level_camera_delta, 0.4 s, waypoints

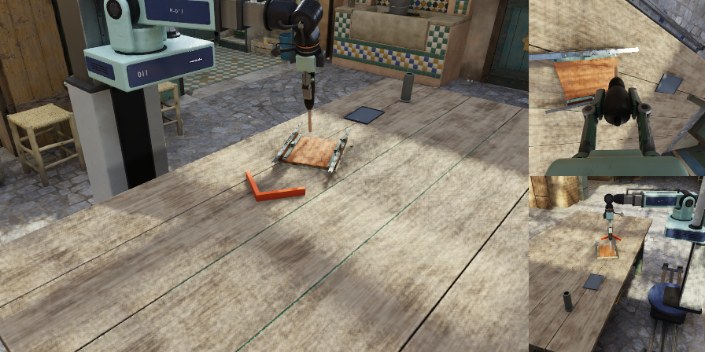R 130 413 1238, 10 95 31, 31 -32 90, 37. Base. Camera 610, 0 50 87, 100 0 0

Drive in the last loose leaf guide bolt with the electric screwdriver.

R588488506472500509463 B500500500
